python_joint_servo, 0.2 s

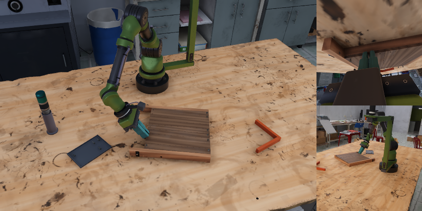R joints 31 36 -10 106 28 70 23, 377 -144 46, 23 52 -82, -91 40 0, 6. Camera 1163 -335 857, -74 23 -64, 30 95 0
arm.servo_j([0.535, 0.632, -0.167, 1.849, 0.486, 1.217, 0.408])
arm.gripper.move(0.006)

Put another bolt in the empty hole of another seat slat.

arm.servo_j([0.536, 0.636, -0.166, 1.849, 0.489, 1.213, 0.405])
arm.gripper.move(0.000)
